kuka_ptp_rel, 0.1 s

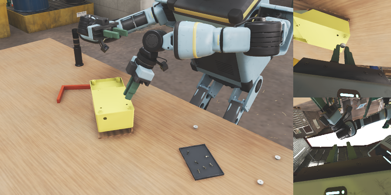R joints 89 44 -45 98 -34 51 -64, 535 -94 338, 0 100 8, -100 0 0, 28. L joints 134 21 -103 92 -96 59 -133, 604 17 168, 38 -26 -89, 47 88 -6, 15. Torso joints 356. Base. Camera 1160 668 656, -61 -61 -51, -71 70 0

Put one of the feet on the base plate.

L: PTP_REL {A1 -0.19, A2 -0.54, A3 -0.26, A4 -0.62, A5 0.08, A6 0.42, A7 -0.76}
L: GRIP(10.7)
